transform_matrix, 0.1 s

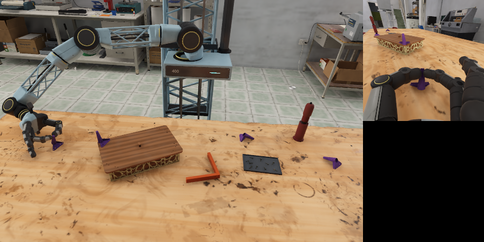R 584 -545 60, 50 85 -18, 86 -50 -1, 3, tips 0 -16 158, 30 95 176, 0 9 161, -30 95 176. Camera 1359 60 702, -83 -6 -56, -8 100 2
matrix: 0.094 0.863 0.496 0.584 0.149 -0.504 0.850 -0.545 0.984 -0.006 -0.176 0.060; gripper: 0.003; thumb: 0.000 -0.016 0.158; index: 0.030 0.095 0.176; middle: 0.000 0.009 0.161; ring: -0.030 0.095 0.176

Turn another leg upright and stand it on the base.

matrix: 0.094 0.864 0.495 0.582 0.149 -0.504 0.851 -0.549 0.984 -0.006 -0.176 0.056; gripper: 0.000; thumb: 0.000 -0.009 0.154; middle: 0.000 -0.003 0.153
